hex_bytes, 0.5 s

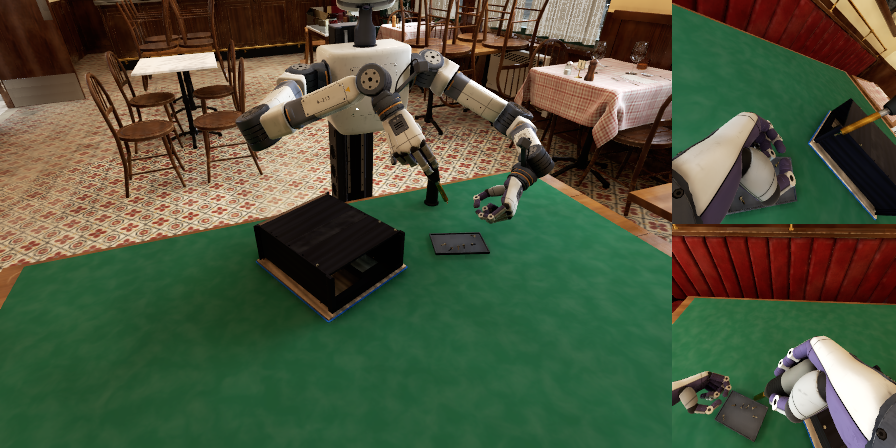R 201 391 838, 54 83 17, 7 15 -99, 25, tips 14 23 124, 23 61 126, 6 65 126, -10 43 56, -22 42 51. L 344 561 892, -91 41 8, -4 -26 96, 1, tips 18 -35 106, 18 -59 108, 6 -43 74, -10 -40 66, -21 -39 60. Base. Camera 1441, -2 55 83, 100 4 0

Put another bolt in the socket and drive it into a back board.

3EE9B14A47685CF7EAE6580080080080080080080080080080080080080080080069B7C68239C94197B1FE6800800800800800800800800800800800800800800800800800800
